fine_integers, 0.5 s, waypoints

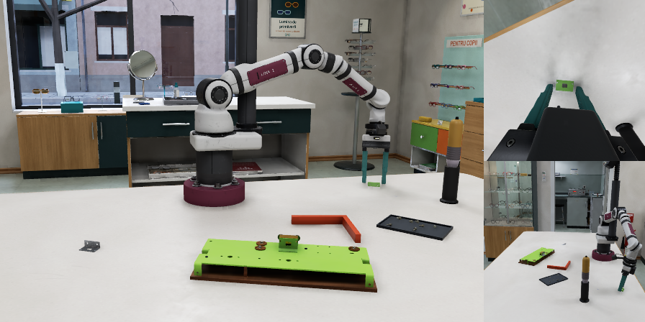R -42 507 19, 17 -8 -98, 41 91 0, 47. Camera 1318 -231 385, -95 22 -20, 23 97 1
-4176,50706,1924,6261,28871,-631,4668

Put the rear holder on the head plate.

-4225,50715,1698,6270,28921,-624,4668
